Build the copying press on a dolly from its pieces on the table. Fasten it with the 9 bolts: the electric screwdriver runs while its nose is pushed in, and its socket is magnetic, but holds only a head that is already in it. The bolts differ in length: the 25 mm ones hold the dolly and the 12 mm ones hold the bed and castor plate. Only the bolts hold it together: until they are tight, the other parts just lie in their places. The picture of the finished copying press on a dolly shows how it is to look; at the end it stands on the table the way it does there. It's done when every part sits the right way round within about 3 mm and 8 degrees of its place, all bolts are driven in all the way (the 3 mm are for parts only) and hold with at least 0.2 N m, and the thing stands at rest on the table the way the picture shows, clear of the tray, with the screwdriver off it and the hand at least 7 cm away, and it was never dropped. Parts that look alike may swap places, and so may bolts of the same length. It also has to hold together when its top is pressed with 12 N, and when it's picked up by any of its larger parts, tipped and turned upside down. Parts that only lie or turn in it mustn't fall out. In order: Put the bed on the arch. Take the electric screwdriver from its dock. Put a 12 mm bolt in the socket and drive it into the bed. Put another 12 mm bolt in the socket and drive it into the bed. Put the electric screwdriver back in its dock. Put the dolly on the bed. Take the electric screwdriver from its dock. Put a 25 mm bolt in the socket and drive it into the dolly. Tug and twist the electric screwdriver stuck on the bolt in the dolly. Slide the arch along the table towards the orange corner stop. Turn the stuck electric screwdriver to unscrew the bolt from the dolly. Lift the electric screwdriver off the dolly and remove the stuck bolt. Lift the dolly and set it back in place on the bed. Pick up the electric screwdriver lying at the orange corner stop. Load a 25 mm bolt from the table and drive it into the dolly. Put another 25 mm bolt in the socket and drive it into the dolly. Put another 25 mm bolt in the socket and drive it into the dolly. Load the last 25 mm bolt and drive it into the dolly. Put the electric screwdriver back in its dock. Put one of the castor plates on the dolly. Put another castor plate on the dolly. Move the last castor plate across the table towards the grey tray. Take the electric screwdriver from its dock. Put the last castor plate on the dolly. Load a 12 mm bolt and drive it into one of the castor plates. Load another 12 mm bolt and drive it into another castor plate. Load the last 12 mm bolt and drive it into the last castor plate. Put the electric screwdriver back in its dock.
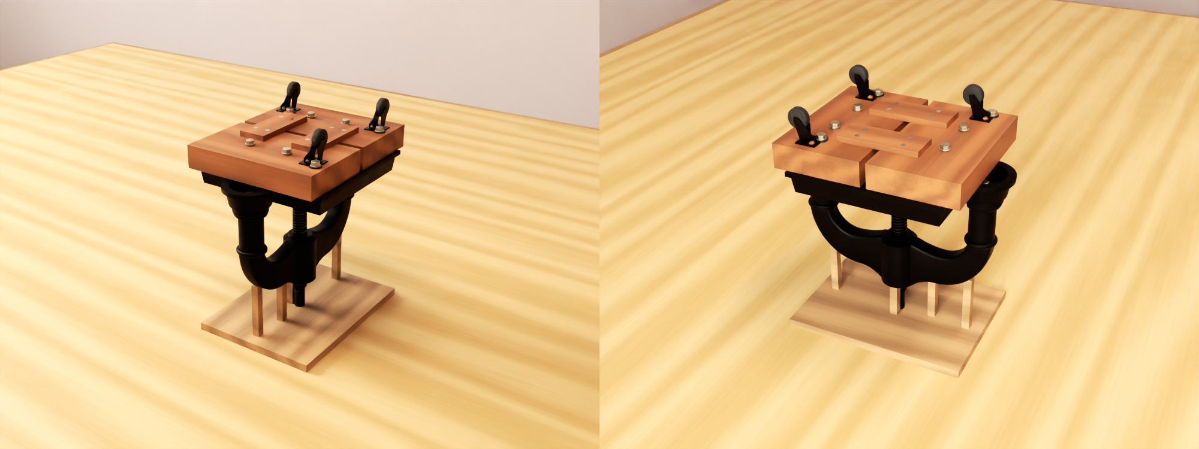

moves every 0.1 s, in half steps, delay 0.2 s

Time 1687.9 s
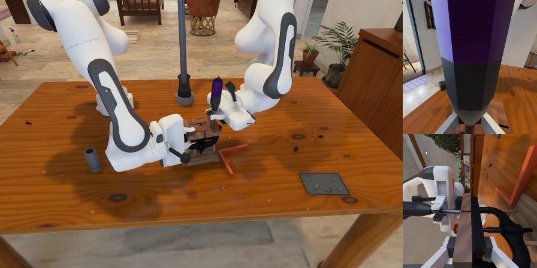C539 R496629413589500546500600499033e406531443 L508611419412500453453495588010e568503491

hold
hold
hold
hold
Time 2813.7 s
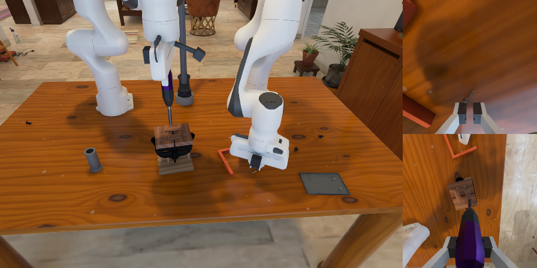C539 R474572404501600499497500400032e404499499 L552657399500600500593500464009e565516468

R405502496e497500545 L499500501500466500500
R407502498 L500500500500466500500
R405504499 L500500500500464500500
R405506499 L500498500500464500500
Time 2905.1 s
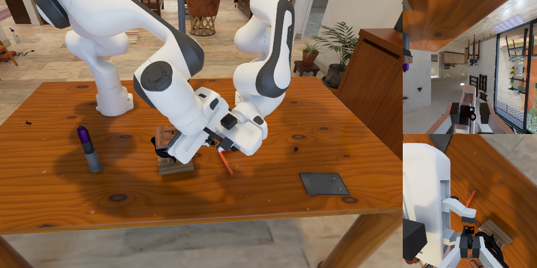C539 R509608380540585533440552439006e410527447 L510612380427533440564503423027e563507482

R497494497 L523492517504502499493
R496488496499498499500 L537494525507502493500
R494486494496494499500 L548498531514500489500
R491484494493488496500 L554502534521500484500
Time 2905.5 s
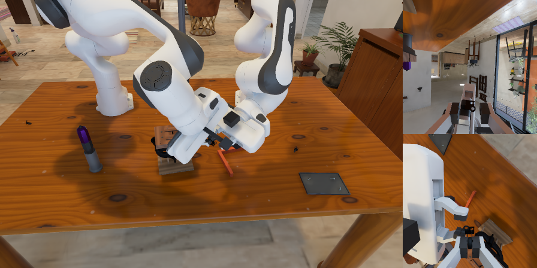C539 R508608380540585533440552439006e409527447 L513611382427534441564504423027e564506485

R490484496490482496500 L558510535525502480500
R491486497489478494500 L561514535525502477500
R493490501486472494500 L561520535527500476500
R492492503484470493500 L562522534530500476500
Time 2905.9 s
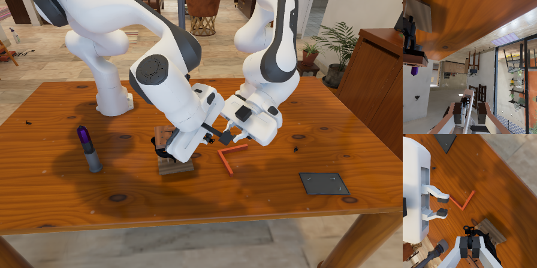C539 R506604379540586532447550431006e408526448 L525611389431549447564508423020e566502493

R490494504484468493500 L564522529531500474500
R492496506484468493500 L567524529530500473500
R492496509484468493500 L567526532530500473500
R492496509483468494500 L567528532527498473500
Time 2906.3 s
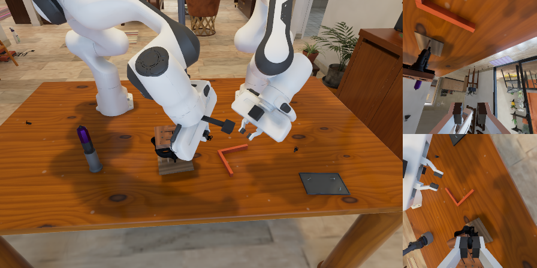C539 R504602380537588531470542414006e406524449 L540616397443573462566513426020e568500498

R490498507483470494500 L562528531527498473500
R493502510486468494500 L562530531527498473500
R494500509486468494500 L564530529527498473500
R494500509486468494500e487498499 L565530528527498473500
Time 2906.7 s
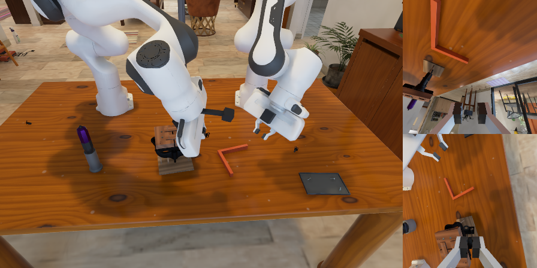C539 R503602382534590528494532405006e405522450 L554622404459588479569515429020e569500499

R493502510486466494500 L564530529527498473500
R493504510487466493500 L561532529527498473500
R496502510486466494500 L561532529525498472500
R493502507486468494500 L560532528525498472500
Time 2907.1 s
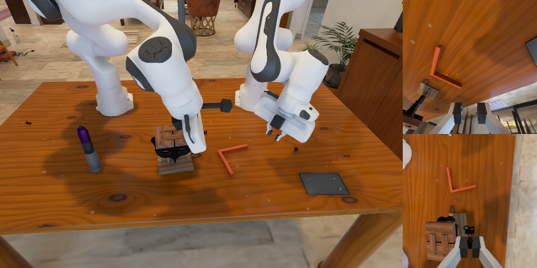C539 R501602384531591526520521404006e402521450 L568629410477597497573515434020e572501497

R496502510487468496500 L564532526525498472500
R493504510487466496500 L561536527524498470500
R494504511487466496500 L560536528524498470500
R496504510487466496500 L555538529524498470500
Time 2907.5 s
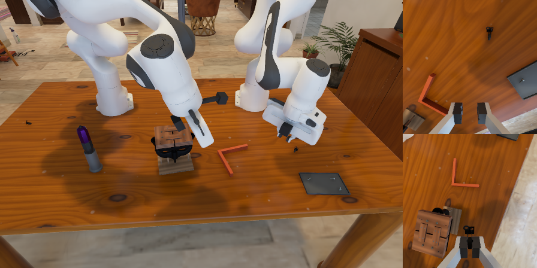C539 R500603385529593524541511410006e401521451 L579635415495599513577512437020e573502492

R496504510487466496500 L554540531524498470500
R494502509487466496500 L548544525521500473500
R494502511490466496500 L541546521518500476500
R494504511490466496500 L528542517515500482500
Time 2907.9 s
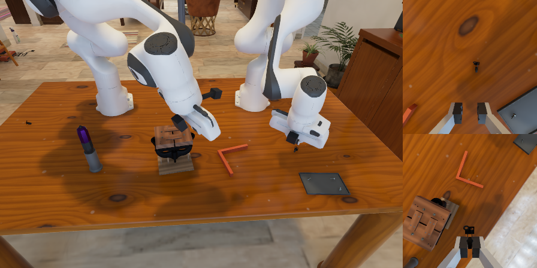C539 R499604388526594522564500423006e400520452 L592643422516594530580505440020e574506483

R494504509489466497500 L518534513510500487500
R494506509489466497500 L510524507504500493500
R496506510489466497500 L503516506
R494506509489466497500
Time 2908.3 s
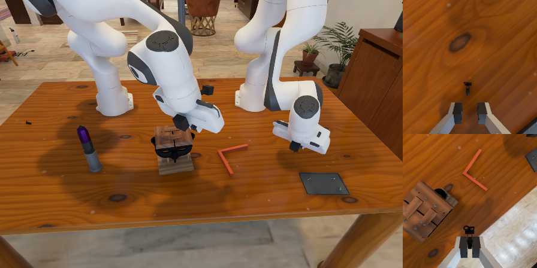C539 R498604390523595520584491446006e398519452 L599652426529586541581500441020e574512473

R496504510490466499500 L499502501500500500500
R496504510491464497500
R496504510491464497500
R494506509490466499500
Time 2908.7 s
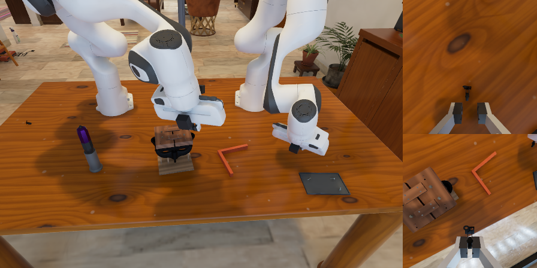C539 R497605392520596518594487467006e397519453 L600654426530586541581500441020e574513472

R496506510490466499500
R496506510490466499500
R496504510491464497500
R497504511493464499500
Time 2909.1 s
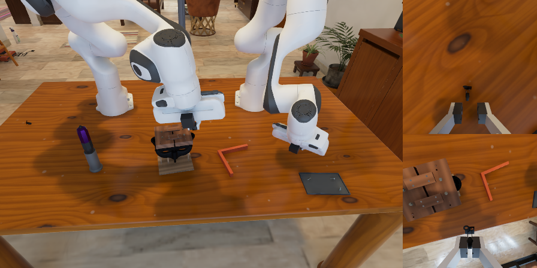C539 R496607394517597516599484495006e395519453 L599654426530586541581500441020e574513472

R494506509493464499500
R496506510492464500500
R494506509492466500500
R496508510493466499500
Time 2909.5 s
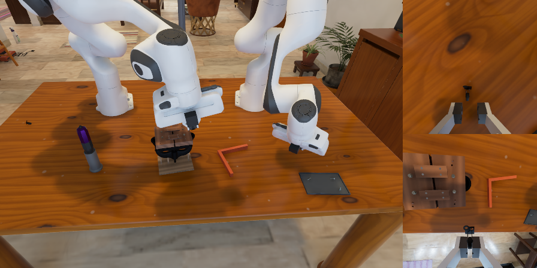C539 R495608396514598514595483527006e393519452 L599654426530586541581500441020e574513472

R496508510493464499500
R494506509493464501500
R496506507493464501500
R497508509494464500500
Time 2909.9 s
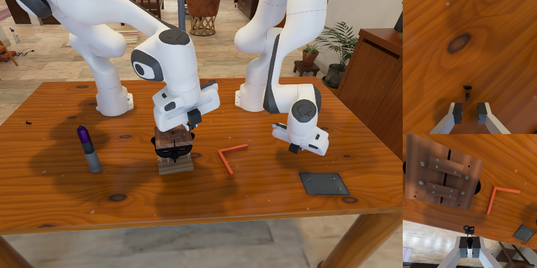C539 R494609398511599511586484549006e392519452 L599654426530586541581500441020e574513472

R496508510494464500500
R496506507494464500500
R496506507496464501500
R496508507496464501500
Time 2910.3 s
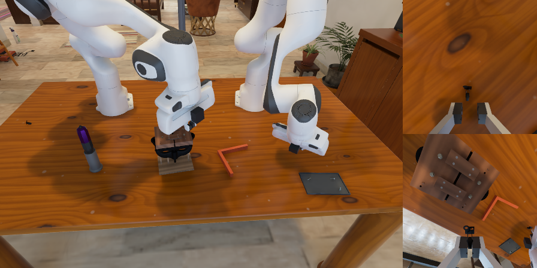C539 R493611400508599509566488574006e391520451 L599654426530586541581500441020e574513472

R496508507496464501500
R496508507494464503500
R497508509494464503500
R499510507496464501500
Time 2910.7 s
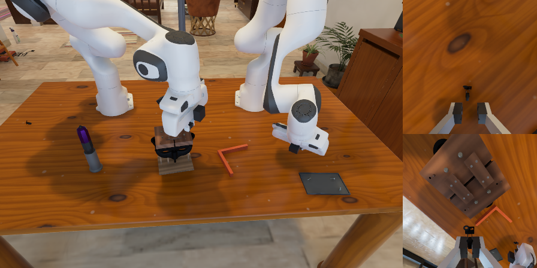C539 R492612401505600507546491588006e390521450 L599654426530586541581500441020e574513472

R497510506496464501500
R496510504497466503500
R499510504497464503500
R500512503497464503500
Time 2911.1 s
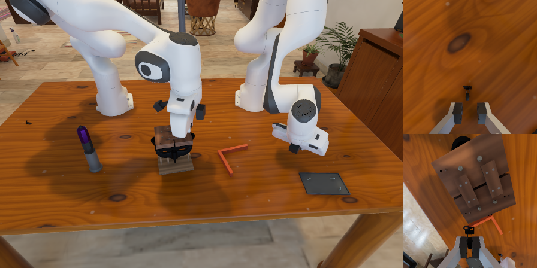C539 R492614403502600505520495598006e389522449 L599654426530586541581500441020e574513472

R500510503497468503500
R499514501497472503500
R499516501499478501500
R499518501499486501500
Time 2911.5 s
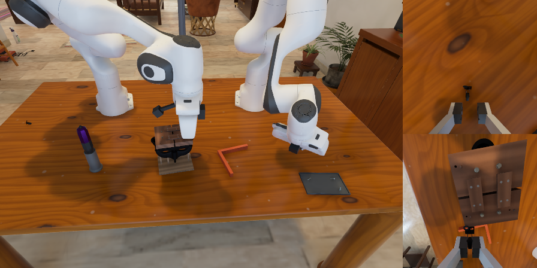C539 R491617403499600502491498600006e389524447 L599654426530586541581500441020e574513472

R499516501499492501500
R499514501
R500510500
hold
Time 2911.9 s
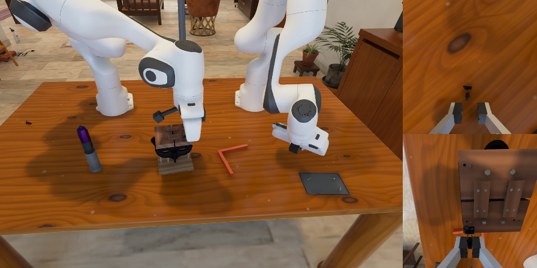C539 R491620404497600501481498598006e389525446 L599654426530586541581500441020e574513472

hold
R500500500499498499500
hold
R500500500500500500500
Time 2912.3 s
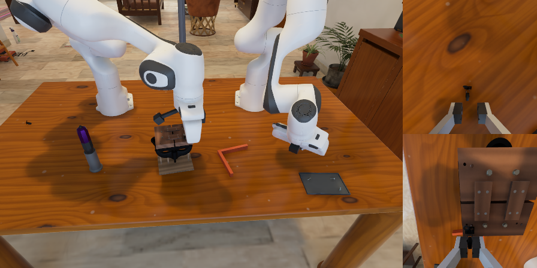C539 R491621404497600501481498598006e389526445 L599654426530586541581500441020e574513472

hold
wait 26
R500500500500500503500 L500502500
R500502500499500507500 L501506501
R500504500497500511500 L503512503
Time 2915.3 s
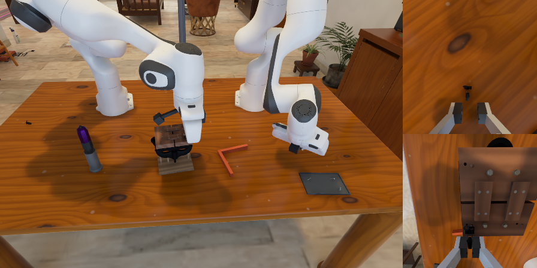C539 R491621404498600501480499598006e389526445 L599654426530586541581500441020e574513472

R500506500497500511500 L503518506
R500506500497500509500 L501522507
R499506501 L501522507
R499506501 L503520506
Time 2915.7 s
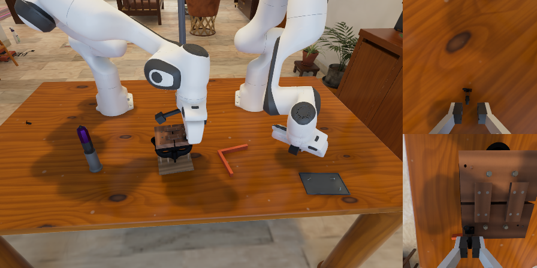C539 R491623404490599499480499598006e393526445 L600657427530586541581500441020e574514470

R500506500 L503516503
L503510503
L501504501
hold
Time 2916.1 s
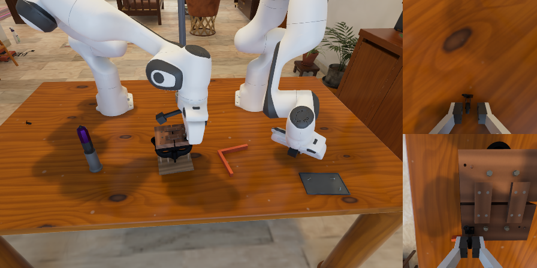C539 R491623404489599499480499598006e394526445 L600661428530586541581500441020e574516468

L500500500500500500491
hold
hold
L500500500500500500495
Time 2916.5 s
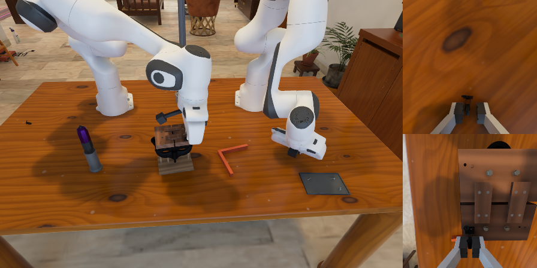C539 R491623404490599499480499598006e394526445 L601661428530586541581500441011e574516467

hold
L500500500500500500497
hold
hold
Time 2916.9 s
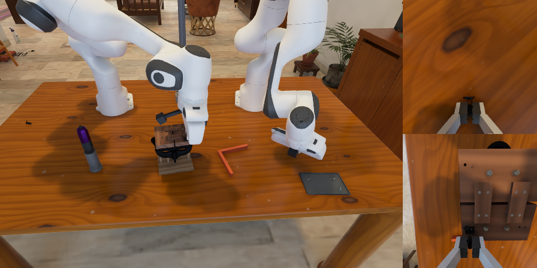C539 R491623404490599499480499598006e394526445 L601661428530586541581500441006e574516467

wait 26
R499502499
R499500499501500496500
R499502499503500491500
R499502499503500489500
hold
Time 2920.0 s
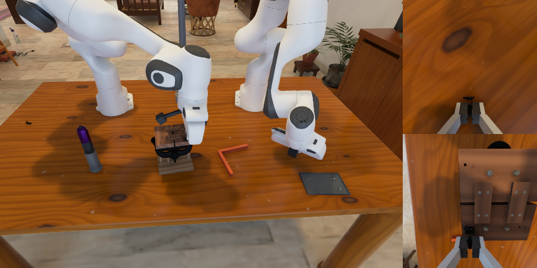C539 R491623404491600499480499598006e393526445 L601661428530586541581500441006e574516467

R500504500500500497500
hold
hold
hold
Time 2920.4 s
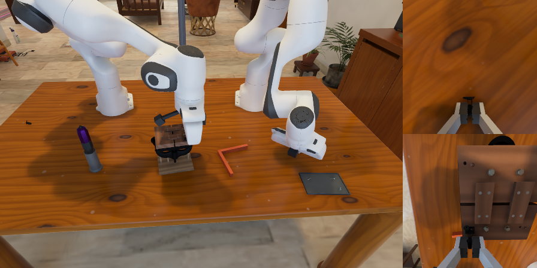C539 R491623404496600500480499598006e391526445 L601661428530586541581500441006e574516467

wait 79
R500504500501500499514
R500504500501500499508 L500496500
R500504500500500500500 L500490500
L500482500500502500500
R500498500 L499474499501504501500
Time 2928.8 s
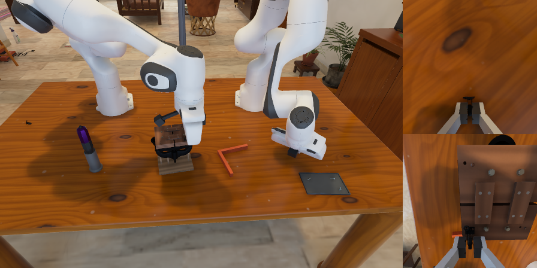C539 R491624404496600501480499598017e390526445 L601661428530586541581500441006e574516468

L496466496503508503500
L493460490506514506500
L489458486507522507500
L486458483509526511500
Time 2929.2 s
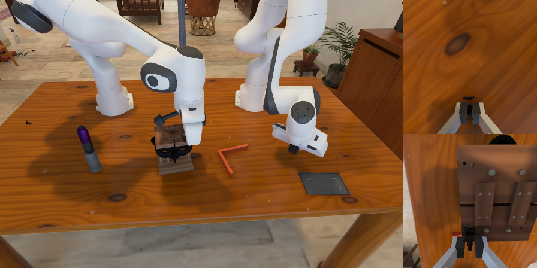C539 R491624404496600500480499598014e390526445 L600655428530586541579501438006e574513472

R500498500 L480458483510530513500
R500494500 L474460483510532513500
R499486499 L469462483510534510500
R494478494500504500513 L467464482510532510500
